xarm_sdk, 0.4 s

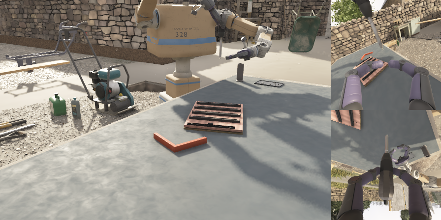R 541 -65 1113, 18 54 -82, -94 33 1, 22, tips 0 -19 145, 0 20 145. L 517 12 956, 20 -98 -8, -94 -17 -29, 10, tips 0 14 130, 0 -13 131. Base. Camera 1783 -871 1196, -87 36 -33, 39 92 0
right.set_servo_cartesian([541.0, -64.8, 1113.5, 179.2, 35.0, -109.8])
right.set_gripper_position(151)
right.move_thumb(0.0, -18.5, 145.5)
right.move_index(0.0, 20.5, 145.5)
left.set_servo_cartesian([517.1, 11.7, 956.4, -105.1, -72.4, -154.2])
left.set_gripper_position(68)
left.move_thumb(0.0, 13.6, 130.0)
left.move_index(0.0, -13.0, 130.7)
base.move(0.0, 0.0, 0.0)

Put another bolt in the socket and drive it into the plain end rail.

right.set_servo_cartesian([565.4, -107.5, 1083.6, 179.1, 35.3, -121.0])
right.set_gripper_position(48)
right.move_thumb(0.0, 13.5, 128.4)
right.move_index(0.0, -23.9, 118.4)
left.set_servo_cartesian([501.4, 60.6, 940.4, -108.3, -29.6, -157.6])
left.set_gripper_position(66)
left.move_thumb(0.0, 14.0, 130.6)
left.move_index(0.0, -13.4, 130.8)
